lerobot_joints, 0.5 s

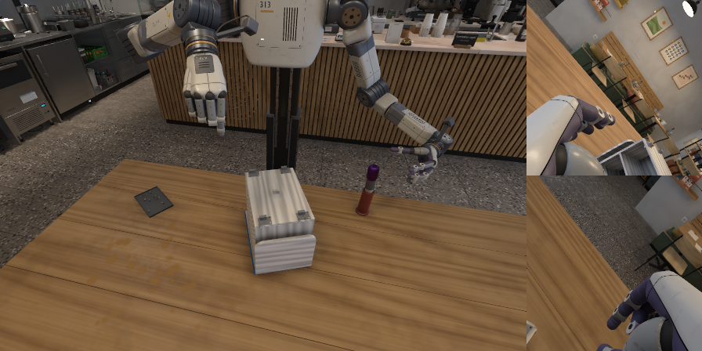R joints 77 25 -66 90 55 -76 38, 644 -37 456, 3 4 -100, 93 38 4, 8, tips 14 31 124, 15 63 126, 6 44 74, -10 40 66, -21 39 60. L joints -19 23 41 74 124 -80 -10, 352 441 239, 31 -95 4, -95 -31 5, 96, tips 15 12 123, 21 -101 126, 4 -106 125, -13 -107 122, -27 -101 104. Torso joints 872. Base. Camera 1102 151 712, -77 -16 -62, -21 98 0
{"right_j1.pos": 77.2, "right_j2.pos": 25.3, "right_j3.pos": -65.9, "right_j4.pos": 90.0, "right_j5.pos": 55.0, "right_j6.pos": -75.9, "right_j7.pos": 38.0, "right_grip.pos": 8, "right_thumb_x.pos": 14.4, "right_thumb_y.pos": 30.5, "right_thumb_z.pos": 124.0, "right_index_x.pos": 15.1, "right_index_y.pos": 63.0, "right_index_z.pos": 125.5, "right_middle_x.pos": 6.3, "right_middle_y.pos": 43.9, "right_middle_z.pos": 74.1, "right_ring_x.pos": -9.7, "right_ring_y.pos": 39.9, "right_ring_z.pos": 65.9, "right_little_x.pos": -21.2, "right_little_y.pos": 39.4, "right_little_z.pos": 59.7, "left_j1.pos": -19.4, "left_j2.pos": 23.0, "left_j3.pos": 40.7, "left_j4.pos": 74.4, "left_j5.pos": 123.5, "left_j6.pos": -79.9, "left_j7.pos": -10.5, "left_grip.pos": 100, "left_thumb_x.pos": 14.8, "left_thumb_y.pos": 12.1, "left_thumb_z.pos": 123.0, "left_index_x.pos": 20.6, "left_index_y.pos": -101.4, "left_index_z.pos": 125.6, "left_middle_x.pos": 4.2, "left_middle_y.pos": -106.4, "left_middle_z.pos": 125.3, "left_ring_x.pos": -12.8, "left_ring_y.pos": -107.1, "left_ring_z.pos": 122.0, "left_little_x.pos": -27.1, "left_little_y.pos": -100.9, "left_little_z.pos": 104.1, "t1.pos": 872.0, "forward.pos": 0.0, "left.pos": 0.0, "turn_left.pos": 0.0}

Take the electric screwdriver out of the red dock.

{"right_j1.pos": 77.2, "right_j2.pos": 25.3, "right_j3.pos": -66.0, "right_j4.pos": 90.0, "right_j5.pos": 54.9, "right_j6.pos": -75.8, "right_j7.pos": 37.9, "right_grip.pos": 8, "right_thumb_x.pos": 14.5, "right_thumb_y.pos": 30.5, "right_thumb_z.pos": 124.0, "right_index_x.pos": 14.9, "right_index_y.pos": 63.1, "right_index_z.pos": 125.5, "right_middle_x.pos": 6.3, "right_middle_y.pos": 43.7, "right_middle_z.pos": 73.5, "right_ring_x.pos": -9.8, "right_ring_y.pos": 39.8, "right_ring_z.pos": 65.3, "right_little_x.pos": -21.1, "right_little_y.pos": 39.4, "right_little_z.pos": 59.8, "left_j1.pos": -21.7, "left_j2.pos": 10.9, "left_j3.pos": 50.9, "left_j4.pos": 68.7, "left_j5.pos": 128.6, "left_j6.pos": -80.7, "left_j7.pos": -27.0, "left_grip.pos": 100, "left_thumb_x.pos": 14.8, "left_thumb_y.pos": 12.3, "left_thumb_z.pos": 123.3, "left_index_x.pos": 20.9, "left_index_y.pos": -105.7, "left_index_z.pos": 123.8, "left_middle_x.pos": 3.5, "left_middle_y.pos": -106.0, "left_middle_z.pos": 124.8, "left_ring_x.pos": -12.9, "left_ring_y.pos": -107.1, "left_ring_z.pos": 122.1, "left_little_x.pos": -27.8, "left_little_y.pos": -104.2, "left_little_z.pos": 101.8, "t1.pos": 872.1, "forward.pos": 0.0, "left.pos": 0.0, "turn_left.pos": 0.0}
